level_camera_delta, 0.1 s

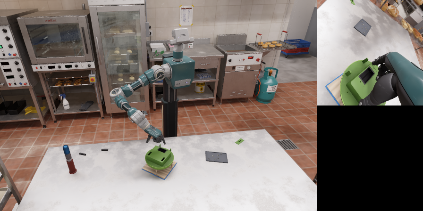R -36 903 1089, 0 100 -1, 99 0 -17, 72, tips 15 -13 123, 15 106 124, 6 44 74, -10 41 66, -21 39 59. Base. Camera 1069, -1 50 87, 100 2 0

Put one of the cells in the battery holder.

Rt500500500i500500499m500500500r500500500l500500500 B500500499
